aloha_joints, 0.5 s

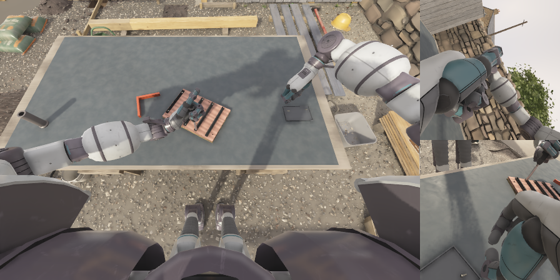R joints 65 54 -62 75 105 -93 -99, 603 -405 96, -13 -6 -99, -44 90 0, 0, tips 24 44 133, 27 73 135, 9 54 93. L joints 45 53 -78 107 20 44 121, 436 12 222, -42 -85 32, -91 42 -8, 0, tips 84 -118 98, 32 -44 81, 7 -42 72. Torso joints 534. Base. Head 0 68. Camera 129 0 725, 38 0 -93, 0 -100 0
[0.788, 0.919, -1.358, 1.860, 0.346, 0.775, 2.116, 0.00, 0.084, -0.118, 0.098, 0.032, -0.044, 0.081, 0.007, -0.042, 0.072, 1.137, 0.946, -1.083, 1.312, 1.839, -1.626, -1.722, 0.00, 0.024, 0.044, 0.133, 0.027, 0.073, 0.135, 0.009, 0.054, 0.093, 0.534, 0.000, 0.000, 0.000, 0.002, 1.185]

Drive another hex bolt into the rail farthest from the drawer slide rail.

[0.787, 0.919, -1.359, 1.859, 0.346, 0.774, 2.117, 0.00, 0.083, -0.118, 0.098, 0.032, -0.046, 0.077, 0.007, -0.046, 0.070, 1.180, 0.842, -1.176, 1.161, 1.729, -1.786, -2.040, 0.00, 0.024, 0.044, 0.134, 0.027, 0.073, 0.136, 0.009, 0.054, 0.093, 0.535, 0.000, 0.000, 0.000, 0.002, 1.185]
